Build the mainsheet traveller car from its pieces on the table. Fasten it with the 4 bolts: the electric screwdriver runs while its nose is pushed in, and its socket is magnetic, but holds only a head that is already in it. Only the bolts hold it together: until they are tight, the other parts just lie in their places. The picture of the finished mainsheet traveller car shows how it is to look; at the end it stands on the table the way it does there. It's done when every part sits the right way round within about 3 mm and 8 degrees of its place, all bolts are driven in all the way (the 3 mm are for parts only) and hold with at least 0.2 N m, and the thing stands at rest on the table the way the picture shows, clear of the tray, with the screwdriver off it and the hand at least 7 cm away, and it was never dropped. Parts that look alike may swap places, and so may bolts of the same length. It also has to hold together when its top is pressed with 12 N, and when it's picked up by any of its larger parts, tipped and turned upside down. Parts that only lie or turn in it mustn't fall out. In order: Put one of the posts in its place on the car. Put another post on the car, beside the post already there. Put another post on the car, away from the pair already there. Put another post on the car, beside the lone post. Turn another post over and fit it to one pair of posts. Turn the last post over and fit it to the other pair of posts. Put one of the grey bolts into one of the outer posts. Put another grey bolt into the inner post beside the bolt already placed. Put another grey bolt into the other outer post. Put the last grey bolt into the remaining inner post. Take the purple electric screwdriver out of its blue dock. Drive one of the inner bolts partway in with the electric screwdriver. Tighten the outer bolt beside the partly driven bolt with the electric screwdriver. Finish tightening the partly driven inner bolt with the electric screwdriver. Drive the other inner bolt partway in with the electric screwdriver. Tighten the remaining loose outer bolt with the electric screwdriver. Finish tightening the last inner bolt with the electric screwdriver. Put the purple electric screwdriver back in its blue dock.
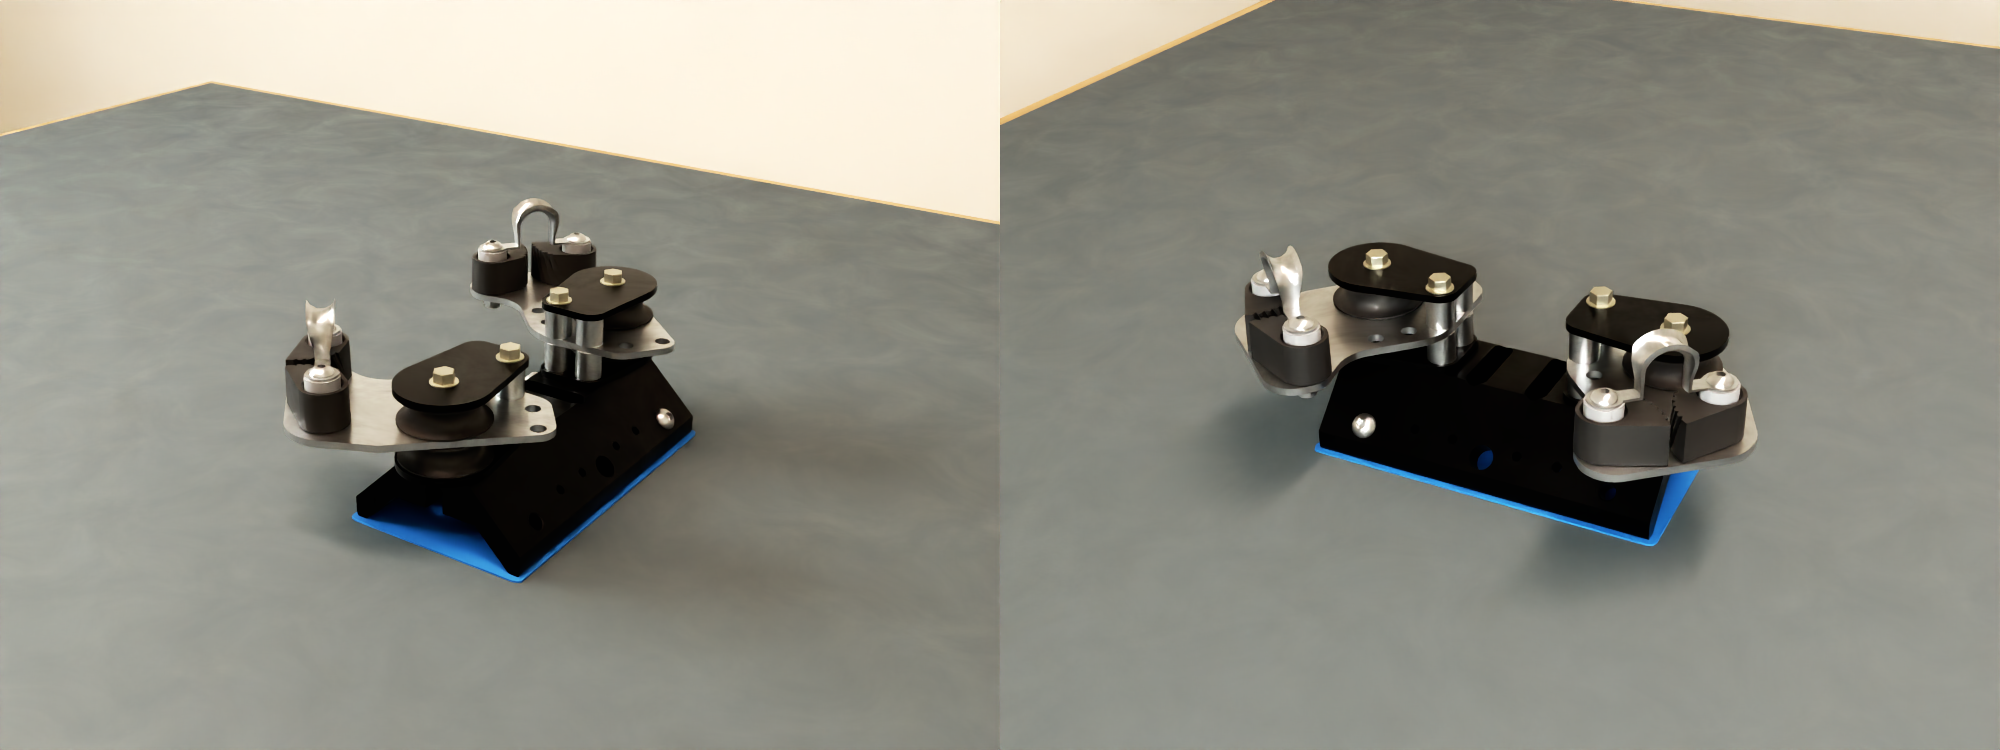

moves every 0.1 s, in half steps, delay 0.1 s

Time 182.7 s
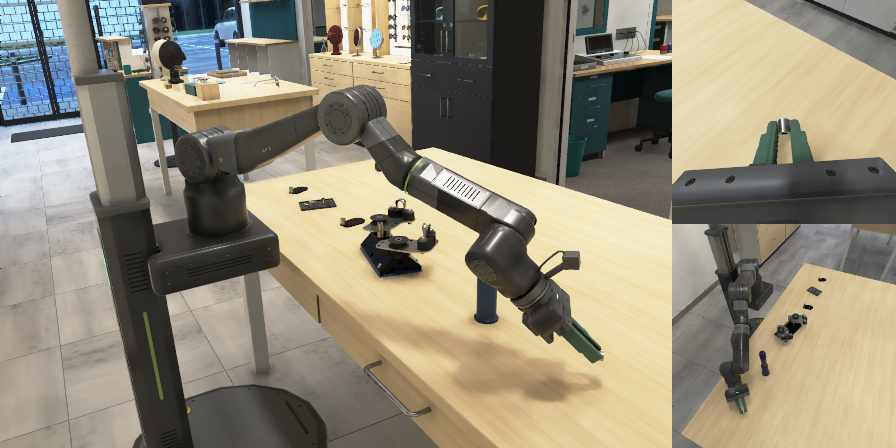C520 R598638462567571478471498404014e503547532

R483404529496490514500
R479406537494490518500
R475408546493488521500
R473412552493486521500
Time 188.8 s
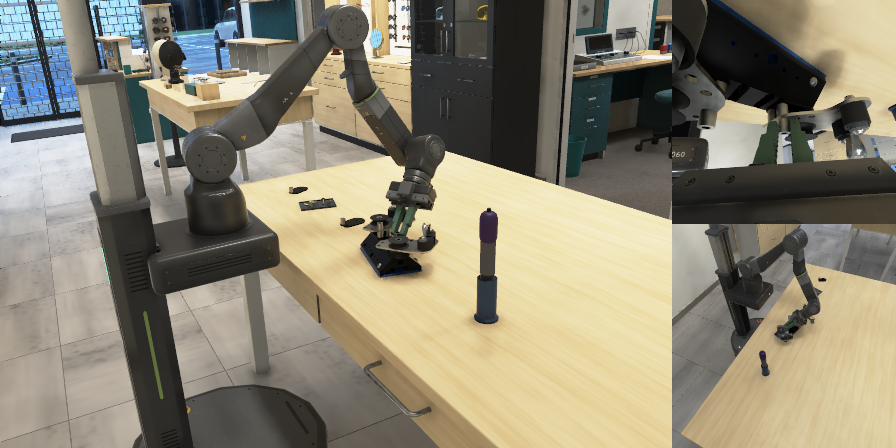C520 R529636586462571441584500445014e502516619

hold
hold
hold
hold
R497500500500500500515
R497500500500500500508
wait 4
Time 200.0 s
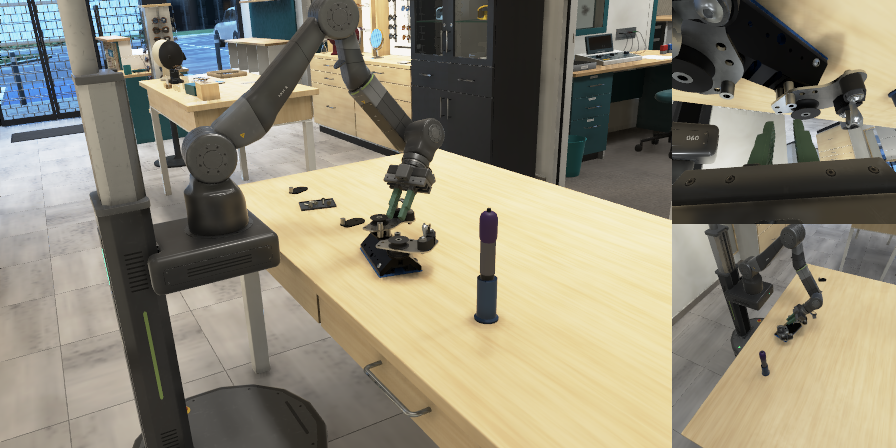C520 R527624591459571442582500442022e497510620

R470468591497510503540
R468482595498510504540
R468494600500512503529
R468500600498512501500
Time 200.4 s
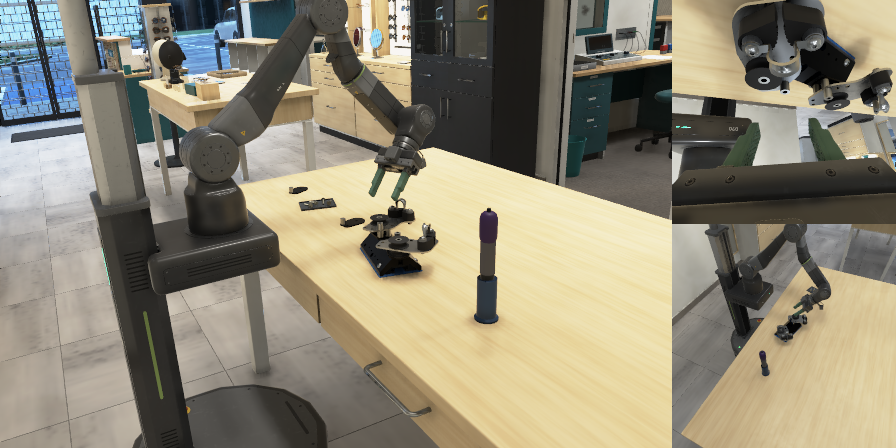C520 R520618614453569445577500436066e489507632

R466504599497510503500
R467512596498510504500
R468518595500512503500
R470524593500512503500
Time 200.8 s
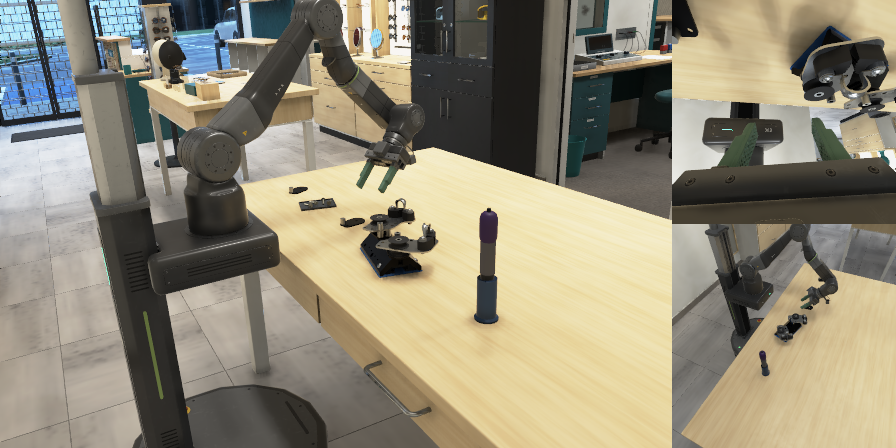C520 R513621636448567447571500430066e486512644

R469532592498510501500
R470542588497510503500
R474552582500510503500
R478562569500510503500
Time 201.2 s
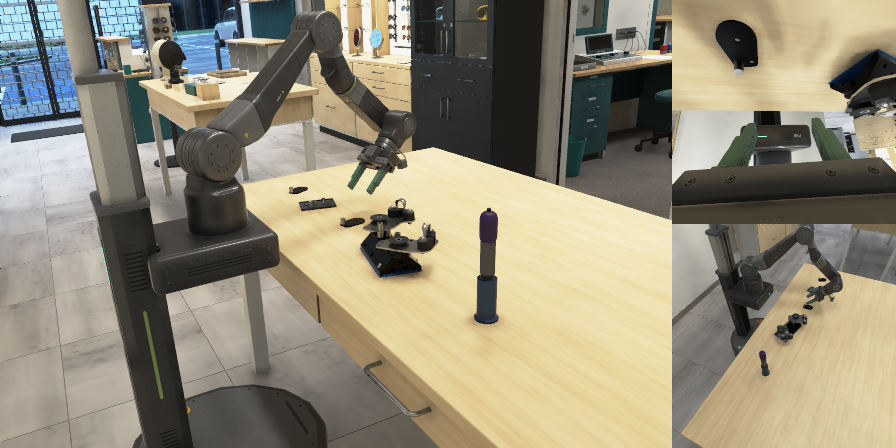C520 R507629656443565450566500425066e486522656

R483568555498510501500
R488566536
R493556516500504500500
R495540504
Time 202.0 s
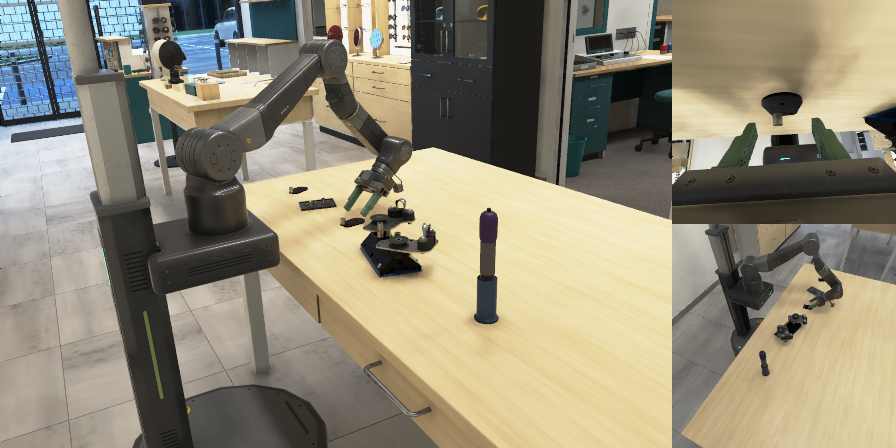C520 R503647665440564452562499422066e488537664

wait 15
R499500498
R497506497
R496512495
R496518495
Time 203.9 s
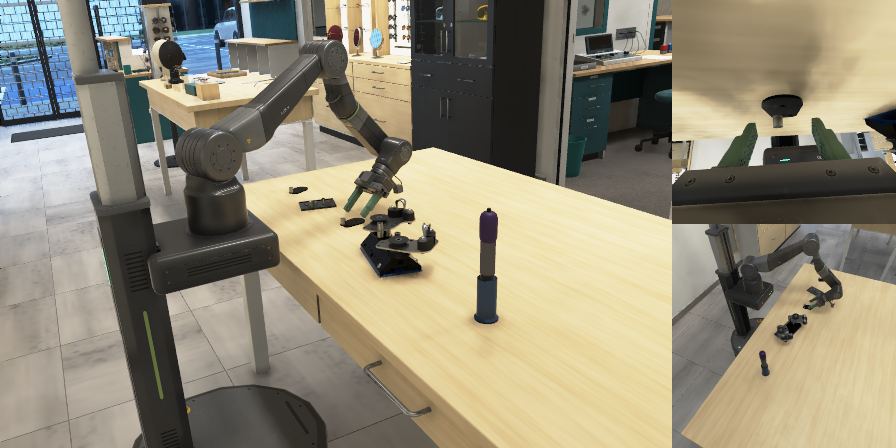C520 R503649664440564452562499422066e489538664

R497520497
R499518498
R497514497
R497508497
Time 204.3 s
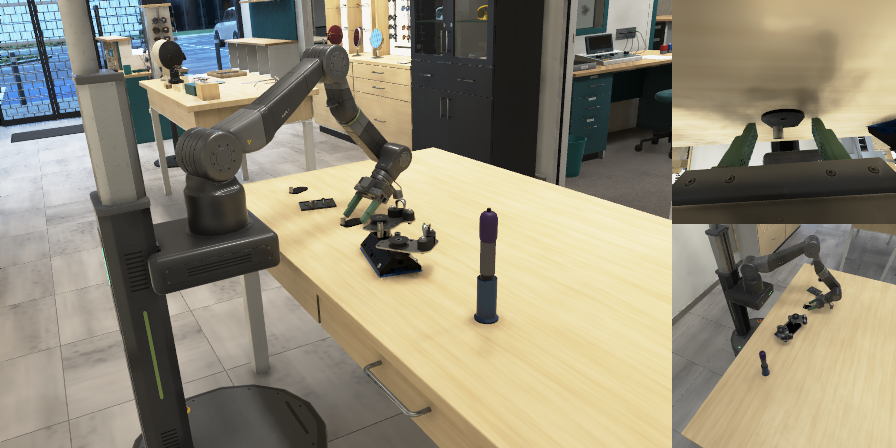C520 R503653664440564452562499422066e490541665

hold
R499500498502500499460
R499500498500500500460
R499500498500500500460
hold
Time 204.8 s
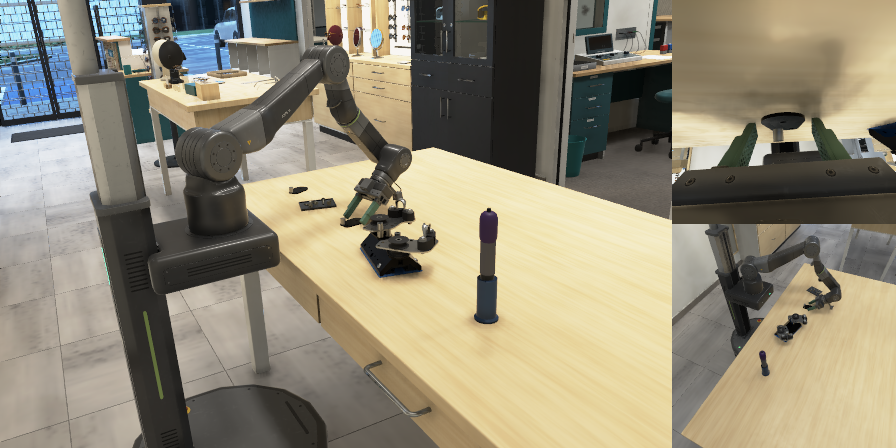C520 R503653664440564452562500422065e490541665

hold
R499500498500500500460
R499500498500500500490
R499500498500500500490
R499500498500500500490
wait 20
R500496497
R500488497
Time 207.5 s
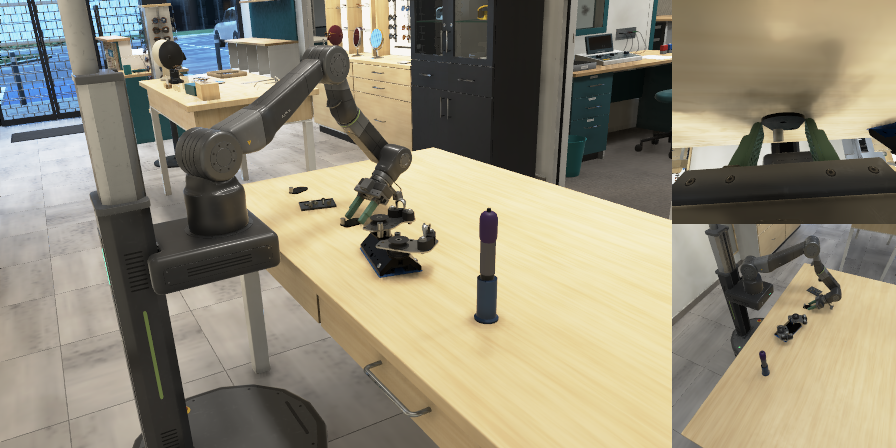C520 R503653664440564452562500422050e490541665

R500478497503500497500
R499476498511498494500
R499478498517494489500
R497480497522492485500
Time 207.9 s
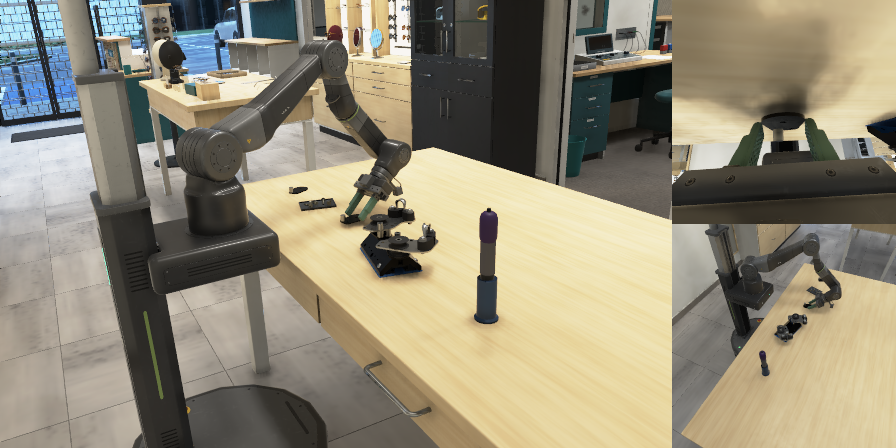C520 R503650664442567454563501422050e488536664

R497482497527490483500
R499484498529488482500
R500484500531488481500
R500486500531490481500
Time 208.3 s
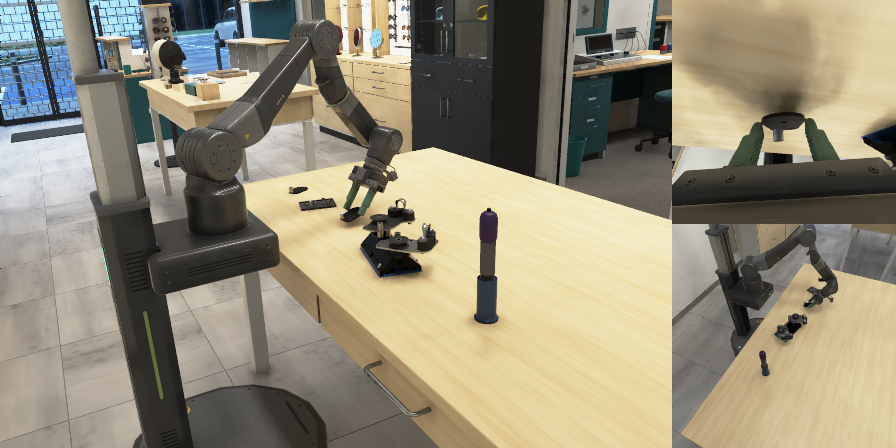C520 R503646664456583466570509429050e481519657

R499488498531490481500
R499490498531490481500
R500490497531490481500
R499490498529488482500
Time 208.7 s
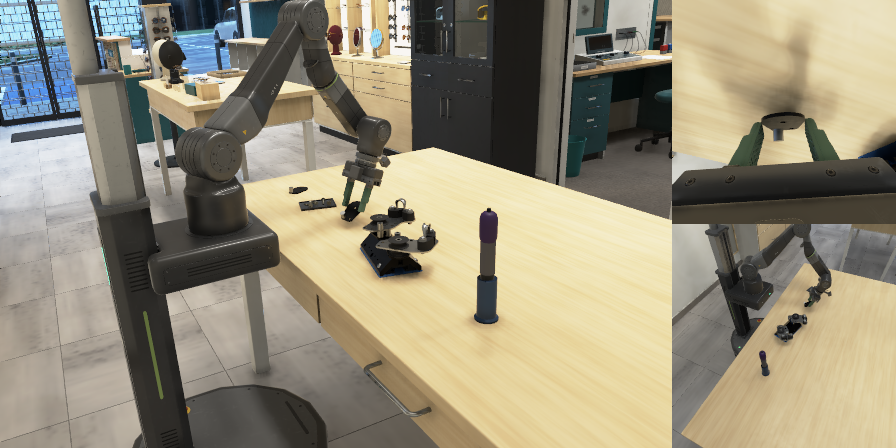C520 R503644664469593482576513437050e477510652

R499492498529488482500
R499492498531490481500
R499492498531490481500
R499494498531490481500
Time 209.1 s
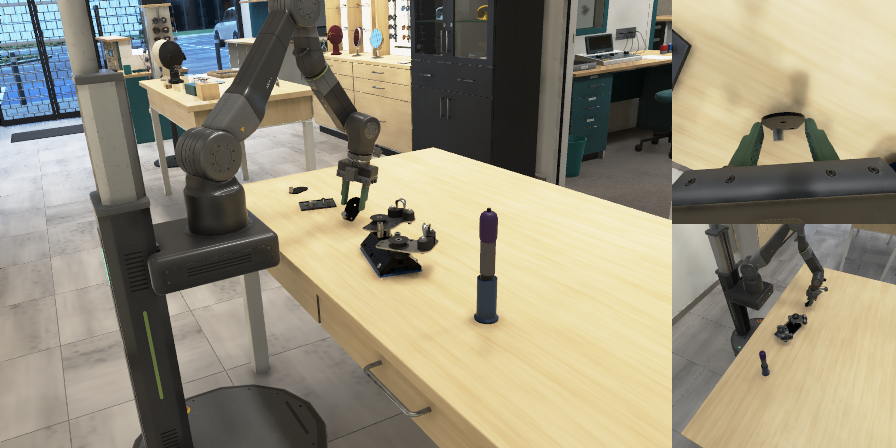C520 R503643664483599503583516447050e473502645

R500494497531490481500
R499494498529488482500
R497496497530488483500
R497496497530490483500
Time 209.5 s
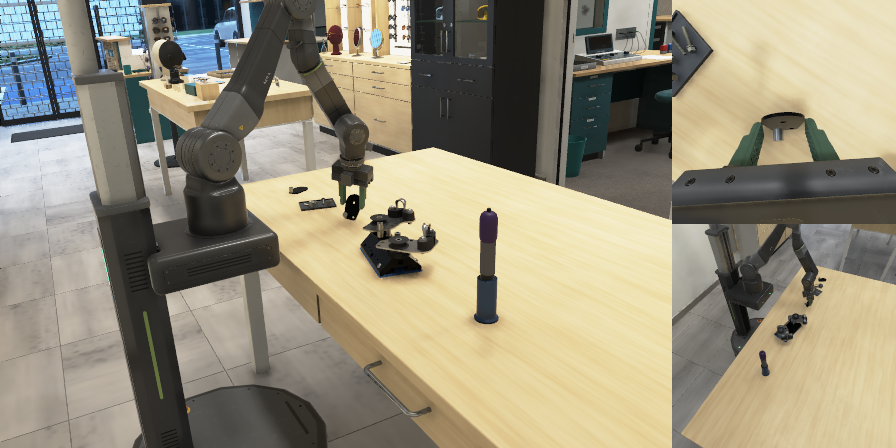C520 R502642664498596528590514459050e473497638

R499496498527490483500
R497496500524490486500
R497496500524490486500
R499498498526490484500
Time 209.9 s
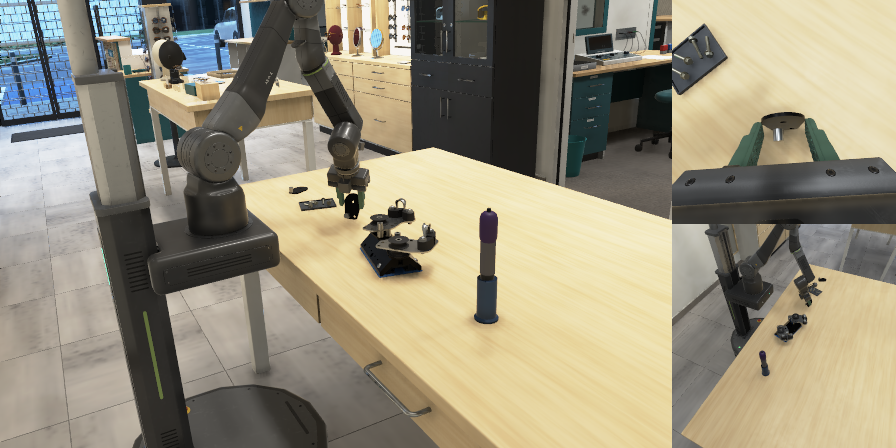C520 R502641664506588546594510468050e479497630

R497498497527490486500
R497500500529490485500
R498500501527490483500
R500498500524490486500
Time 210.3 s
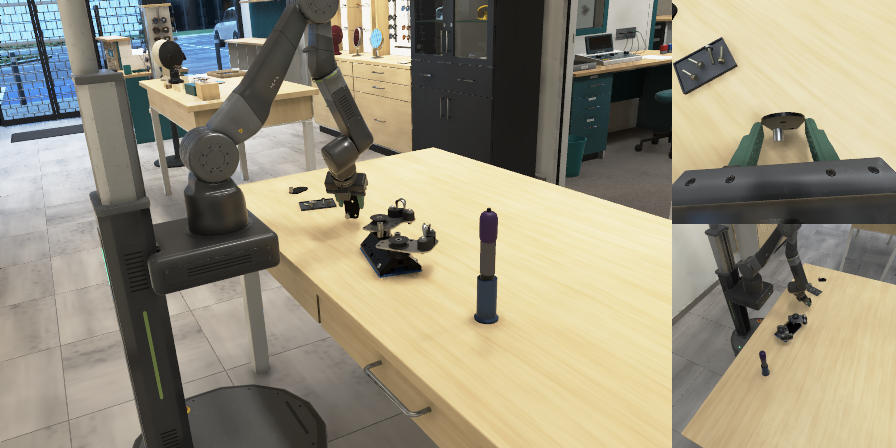C520 R502642664513577563597504476050e490503621

R498502501518492491500
R498510501
R497512500503500497500
R497506500
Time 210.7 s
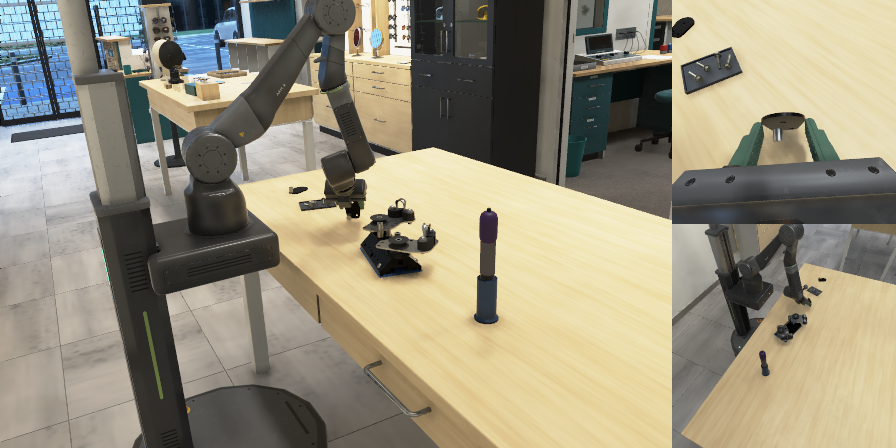C520 R503643664514569571598500480050e496508619

hold
hold
hold
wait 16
R498502501
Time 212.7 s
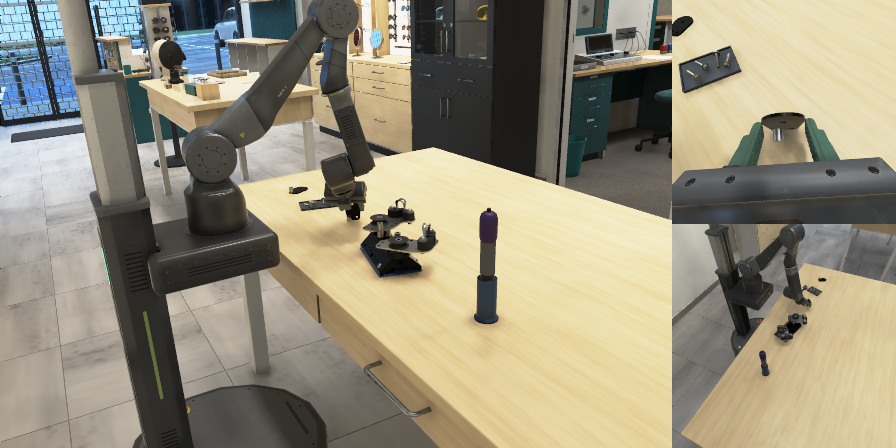C520 R502644664515568571598500480050e497509619

R498506501
R498506501
R499504498
R499502498
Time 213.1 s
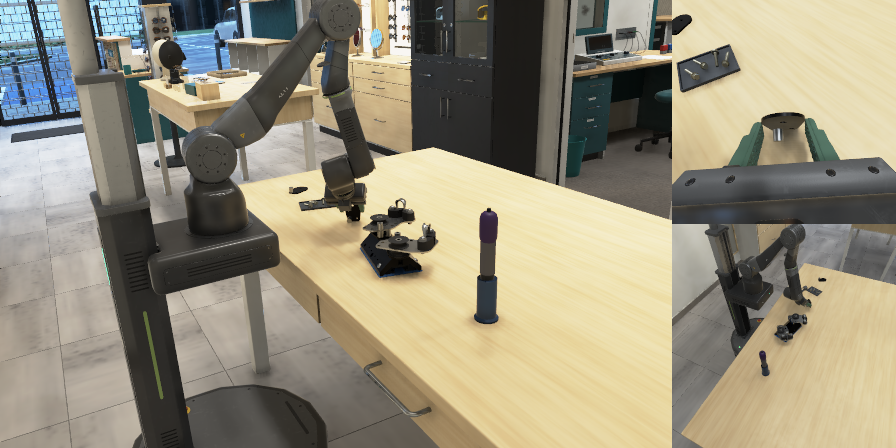C520 R502645664515568571598500480050e498510619

hold
R498502501500498500500
hold
R497502500500500500500
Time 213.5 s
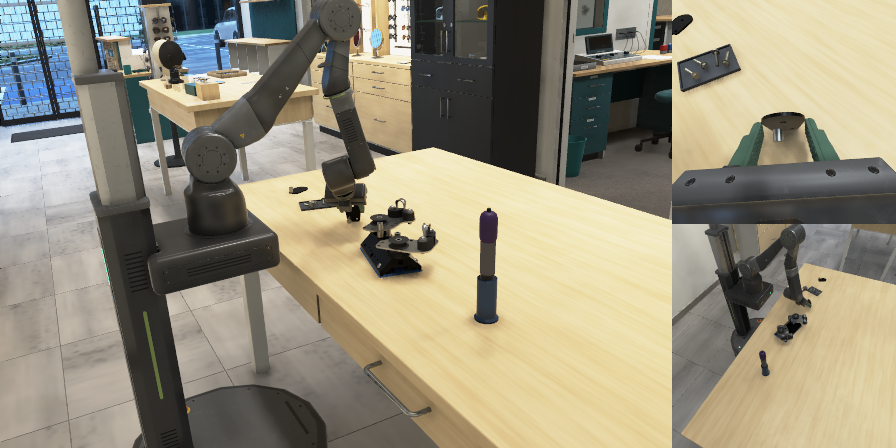C520 R502645664514568572598500481050e498511619

hold
hold
hold
R499502498498500501520
hold
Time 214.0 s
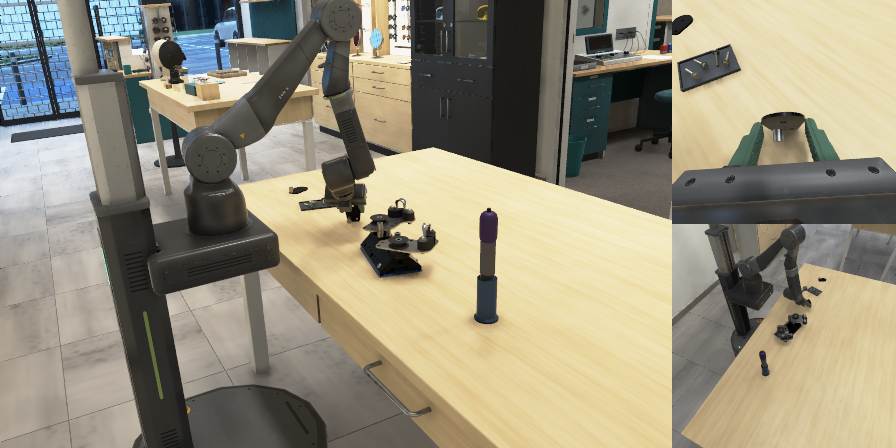C520 R502645664515568572598500480050e499511619

hold
hold
hold
R497498500
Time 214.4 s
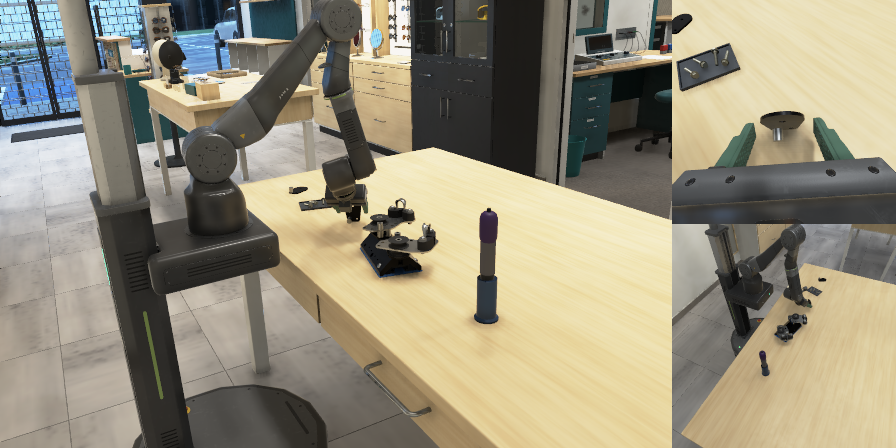C520 R502645664514568572598500480070e499511619

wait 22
R499498498497500500500
R499498498493500501500
R497500500487500503500
R498502501481500505500
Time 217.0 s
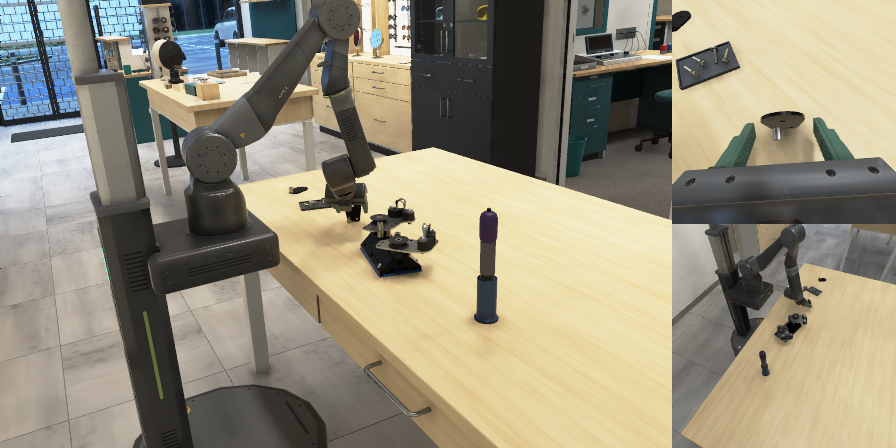C520 R502645664514571569598500480070e496508621

R498502501474500506500
R498502501469500507500
R498502501468500505500
R500500503470500504500
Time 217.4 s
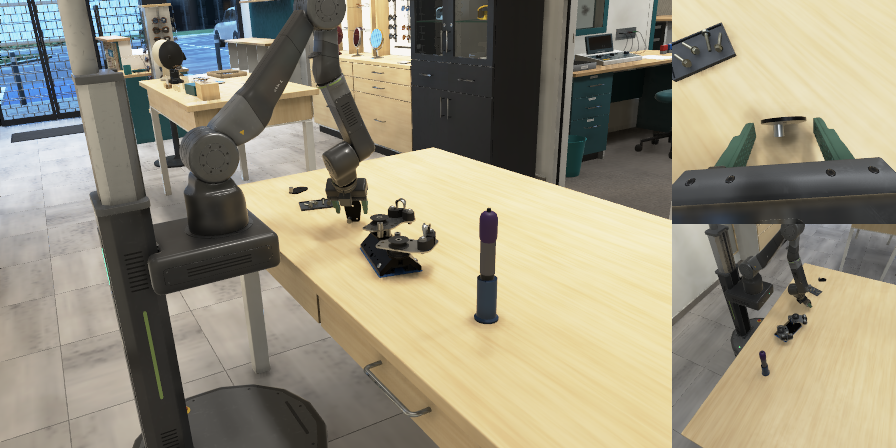C520 R502646664510582556598501481070e488503627

R498500501473500504500
R501500502475502504500
R501500502475502504500
R498502501475500504500
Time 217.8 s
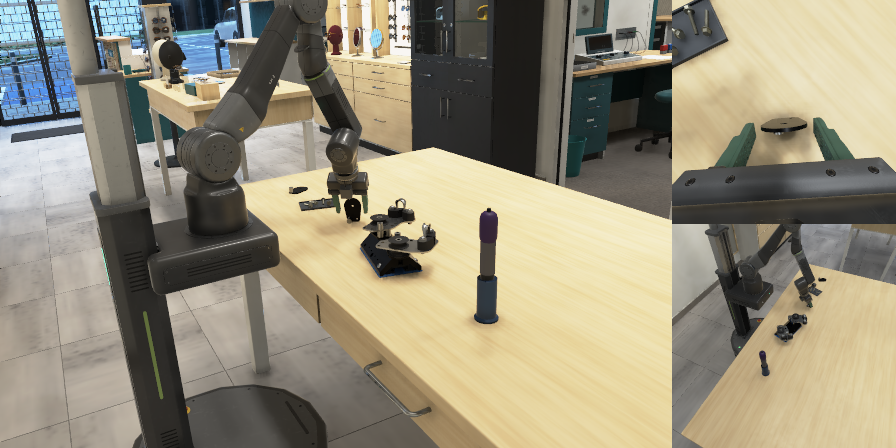C520 R502646665507592538598501481070e477500638

R497502500474500506500
R499502498471500505500
R497502500468500505500
R497504500465500505500
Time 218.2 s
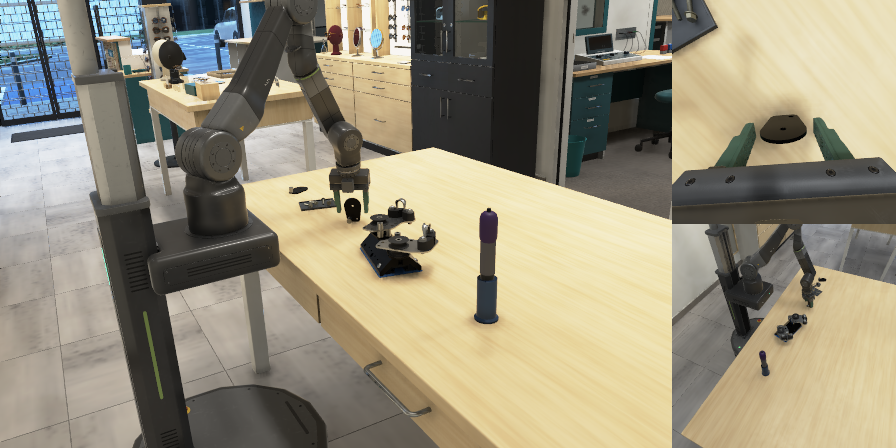C520 R503647665502599516598501481070e470502647

R497502500464502506500
R499502498465502508500
R500502500465500508500
R500502500464500506500
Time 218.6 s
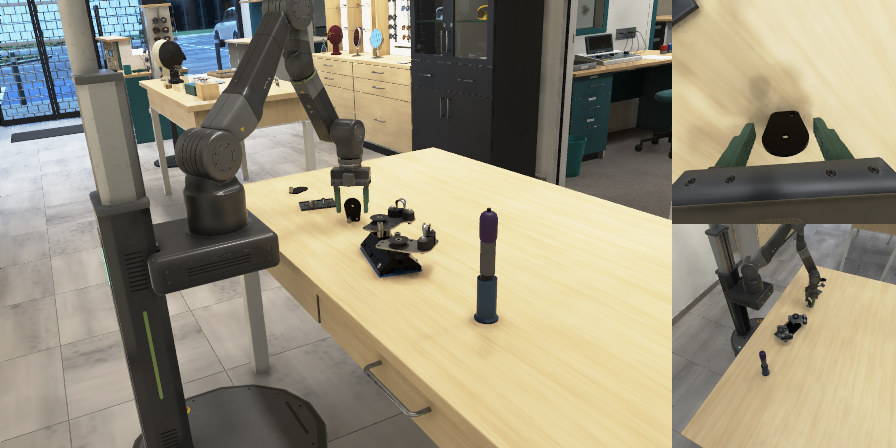C520 R502647665498600492598500480070e469505653

R500502500464500506500
R500502500467500506500
R500502500467500506500
R499502498465500508500
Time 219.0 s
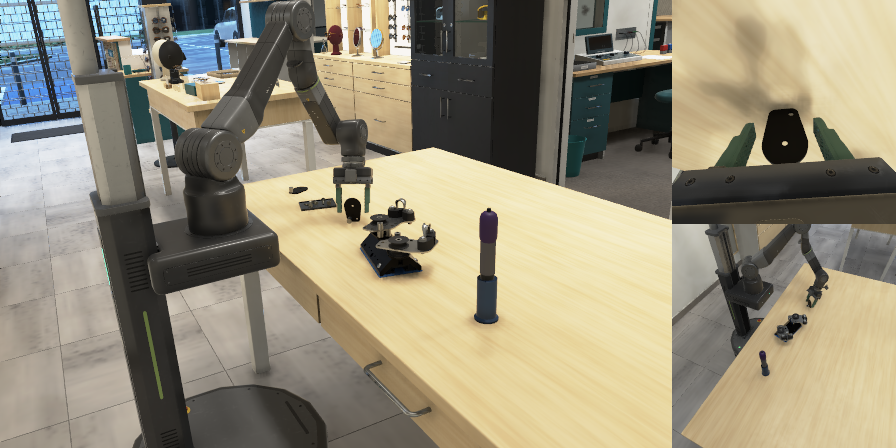C520 R503648666493592462598500480070e469515663

R497502500465500508500
R499502498468500508500
R499502498474500506500
R500502497478500505500
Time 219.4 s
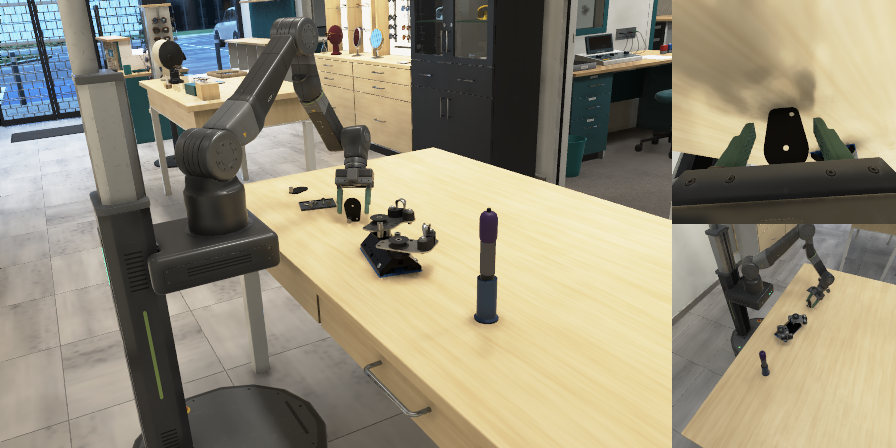C520 R503649666488581442598500480070e470523669

R500500497484500503500
R499500498491500502500
R499500498496500501500
hold
